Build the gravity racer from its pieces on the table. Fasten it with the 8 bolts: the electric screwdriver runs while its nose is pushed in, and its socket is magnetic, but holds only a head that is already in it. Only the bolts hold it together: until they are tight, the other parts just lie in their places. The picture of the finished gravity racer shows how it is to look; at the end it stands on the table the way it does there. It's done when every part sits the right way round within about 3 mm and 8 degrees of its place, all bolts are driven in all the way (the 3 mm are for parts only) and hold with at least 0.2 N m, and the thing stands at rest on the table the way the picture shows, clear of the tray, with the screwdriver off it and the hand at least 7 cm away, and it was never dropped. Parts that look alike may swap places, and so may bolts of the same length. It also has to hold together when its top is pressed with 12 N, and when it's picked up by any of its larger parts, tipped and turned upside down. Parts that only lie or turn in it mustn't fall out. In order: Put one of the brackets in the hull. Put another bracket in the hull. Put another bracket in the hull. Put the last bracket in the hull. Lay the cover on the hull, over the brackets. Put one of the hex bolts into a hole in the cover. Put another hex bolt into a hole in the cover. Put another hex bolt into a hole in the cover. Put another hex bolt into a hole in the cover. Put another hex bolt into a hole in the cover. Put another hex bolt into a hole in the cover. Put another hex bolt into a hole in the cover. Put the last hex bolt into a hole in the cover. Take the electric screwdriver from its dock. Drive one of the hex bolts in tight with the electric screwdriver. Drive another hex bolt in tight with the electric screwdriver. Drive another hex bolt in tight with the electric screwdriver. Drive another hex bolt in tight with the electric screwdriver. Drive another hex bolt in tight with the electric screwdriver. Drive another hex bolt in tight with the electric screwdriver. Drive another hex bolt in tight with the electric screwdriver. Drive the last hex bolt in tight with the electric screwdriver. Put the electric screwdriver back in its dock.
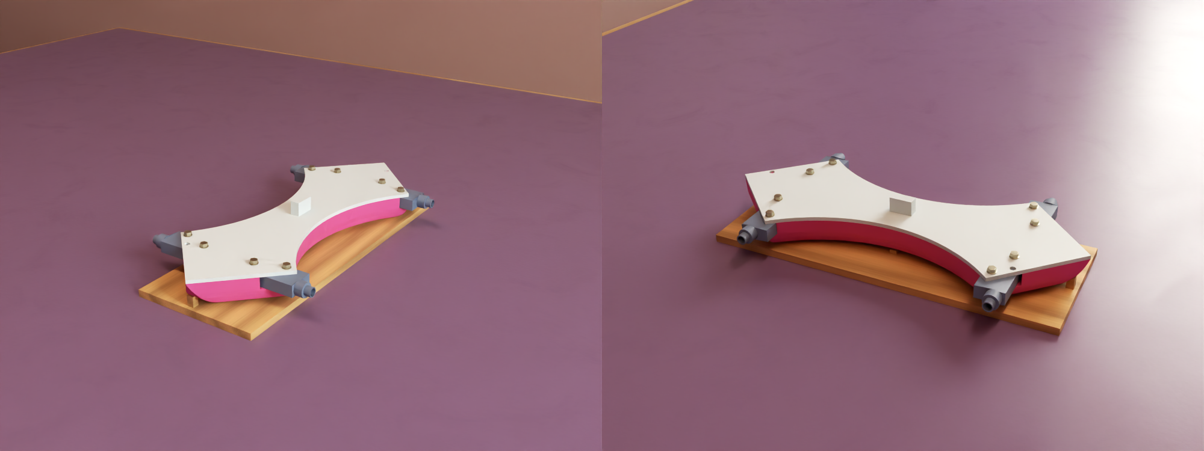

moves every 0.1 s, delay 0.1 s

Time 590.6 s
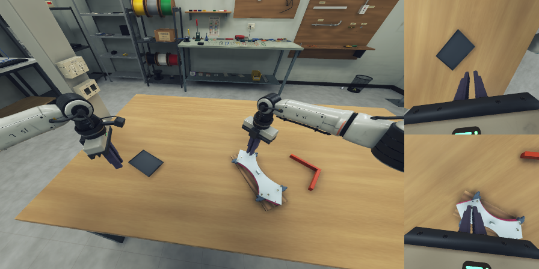C544 R559629352499600500566500425006e601548291 L418616327501600500535500406014e375548265 E500544

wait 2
R501501500
R501503500
R500504500
R499504500
R500505500
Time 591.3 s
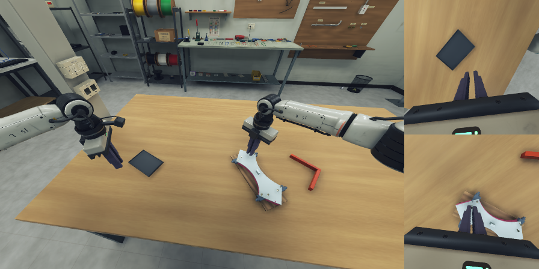C544 R559630352499600500565500424006e601549291 L418616327501600500535500406014e375548265 E500544

hold
R500505499
hold
hold
hold
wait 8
